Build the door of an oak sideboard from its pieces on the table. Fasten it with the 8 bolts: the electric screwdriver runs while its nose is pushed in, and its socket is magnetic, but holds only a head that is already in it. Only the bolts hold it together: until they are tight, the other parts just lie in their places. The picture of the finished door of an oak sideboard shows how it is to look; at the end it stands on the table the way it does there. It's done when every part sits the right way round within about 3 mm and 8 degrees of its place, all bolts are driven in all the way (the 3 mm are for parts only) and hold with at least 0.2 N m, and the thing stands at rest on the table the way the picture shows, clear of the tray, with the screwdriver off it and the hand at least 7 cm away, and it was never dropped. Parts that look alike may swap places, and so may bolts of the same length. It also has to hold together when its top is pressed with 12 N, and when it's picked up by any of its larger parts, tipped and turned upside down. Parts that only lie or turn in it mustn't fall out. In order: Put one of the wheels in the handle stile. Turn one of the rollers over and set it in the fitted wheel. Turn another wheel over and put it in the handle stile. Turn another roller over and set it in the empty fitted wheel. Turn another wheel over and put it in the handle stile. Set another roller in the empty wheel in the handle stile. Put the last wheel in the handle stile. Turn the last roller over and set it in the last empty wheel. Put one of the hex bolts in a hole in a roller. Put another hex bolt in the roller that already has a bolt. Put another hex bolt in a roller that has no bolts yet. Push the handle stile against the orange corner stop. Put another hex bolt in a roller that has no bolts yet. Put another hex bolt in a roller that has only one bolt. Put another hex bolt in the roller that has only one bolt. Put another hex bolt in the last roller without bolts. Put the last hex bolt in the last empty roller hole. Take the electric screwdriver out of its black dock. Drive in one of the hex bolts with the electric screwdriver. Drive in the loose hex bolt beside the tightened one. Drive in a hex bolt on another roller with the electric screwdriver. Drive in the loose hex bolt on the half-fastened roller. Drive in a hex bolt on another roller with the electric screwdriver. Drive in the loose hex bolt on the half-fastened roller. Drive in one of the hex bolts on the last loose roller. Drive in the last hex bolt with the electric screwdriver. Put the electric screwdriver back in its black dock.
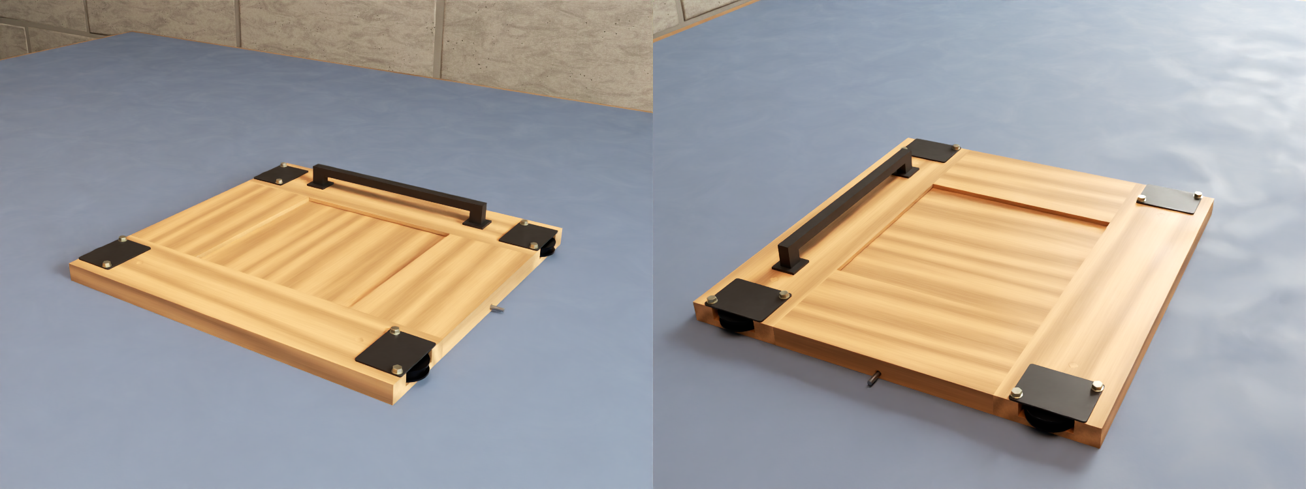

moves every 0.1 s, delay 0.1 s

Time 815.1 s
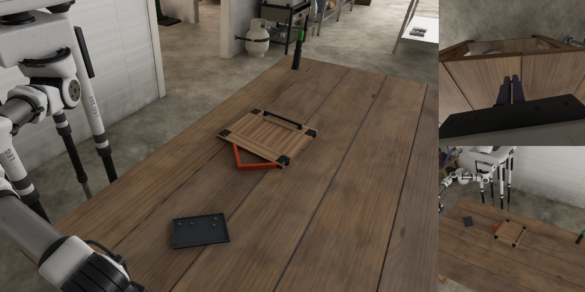C537 R464654309507598516409500542005e388580352

B500505500
B500508500
B500510500
B501512500
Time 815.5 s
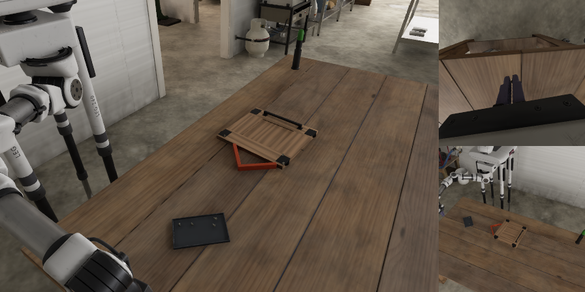C537 R465654311507598516409500542005e390580355

B501514500
B501517500
B500519500
B500521501
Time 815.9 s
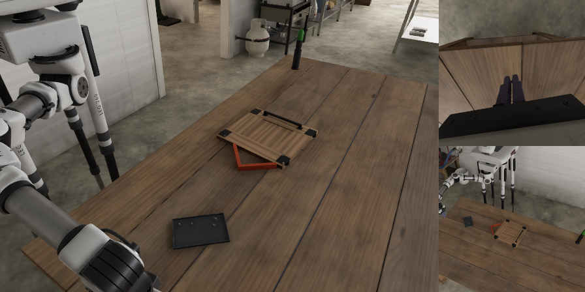C537 R469654316507598516409500542005e394580360

B500523501
B501525500
B501527500
B501529500
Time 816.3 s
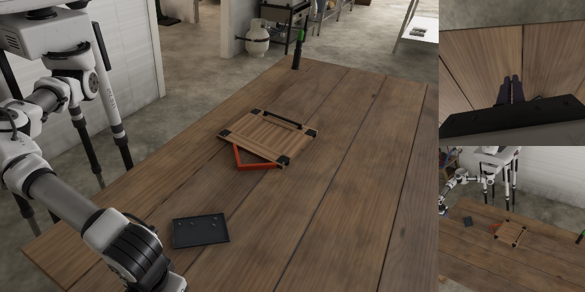C537 R475654324507598516409500542005e400580368

B501531500
B501533500
B501535501
B501536501
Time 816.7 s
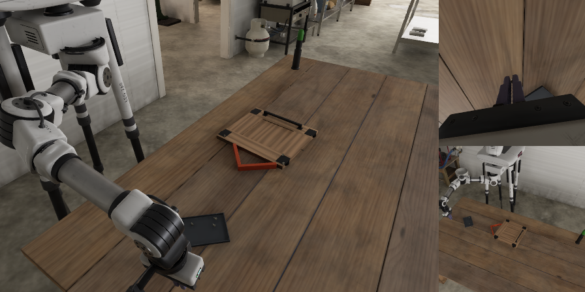C537 R483654334507598516409500542005e408580379

B501538500
B501539500
B501540500
B501541501
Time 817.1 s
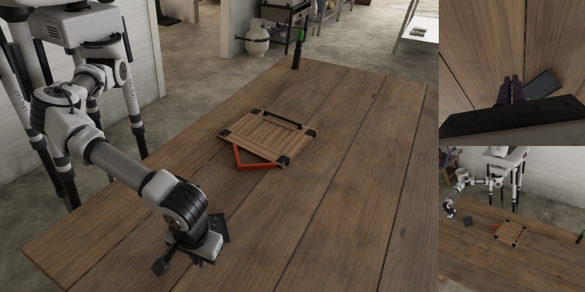C537 R492654347507598516409500542005e417580392

B501543501
B501545501
B501545500
B501546500
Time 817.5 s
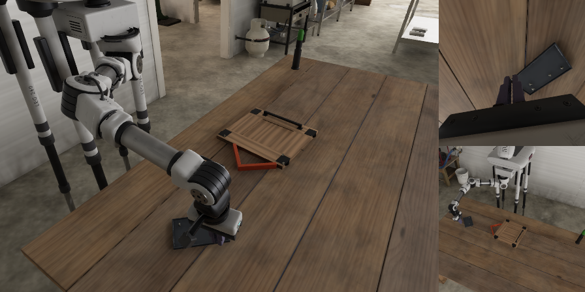C537 R503654362507598516409500542005e428580407

R500500500 B501547500
B501548501
B501548501
B501548500
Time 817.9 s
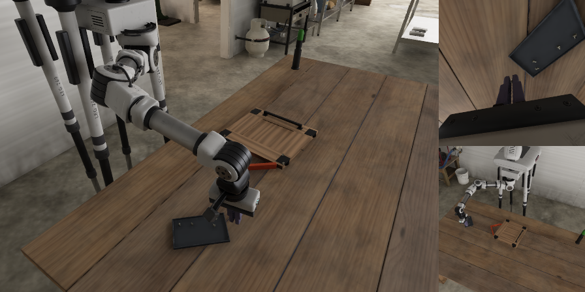C537 R515654378507598516409500541005e440580423

B501548500
B502549500
B502549501
B501549501
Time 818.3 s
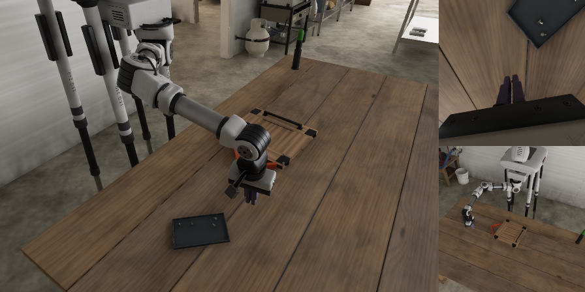C537 R525654392507598516409500541005e448580435

B501549501
B501549500
B501549500
B501548500
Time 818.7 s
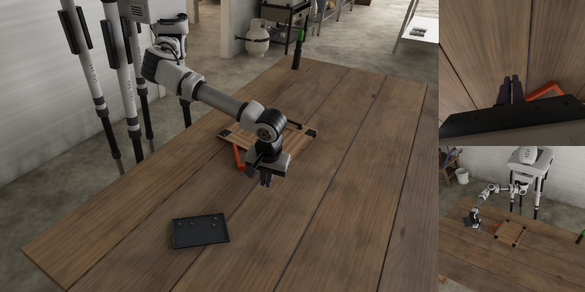C537 R539654411507598516409500541005e463580455

B501548501
B502547501
B502546501
B501545500
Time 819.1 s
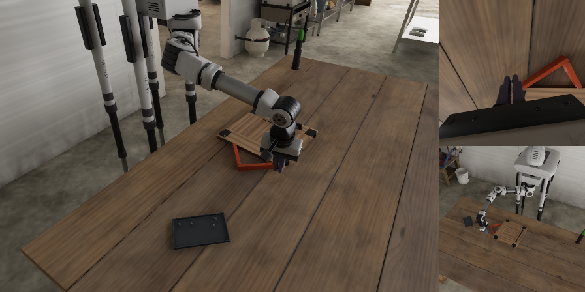C537 R550654427507598516409500541005e475580471

B501544500
B501543500
B501542501
B501541501
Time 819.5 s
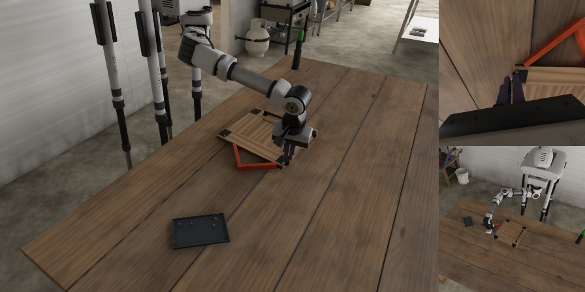C537 R561654442507598516409500541005e485580486

B501540500
B501538500
B501537500
B501535501
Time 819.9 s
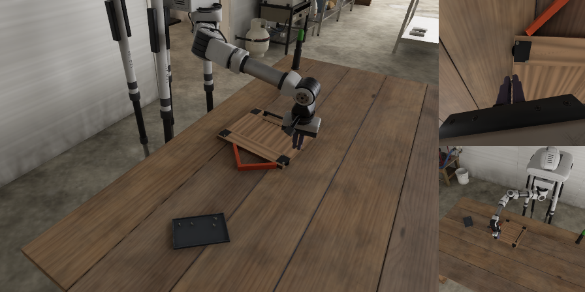C537 R570654455507598516409500541005e495580499

B501533500
B501531500
B501529500
B500528501
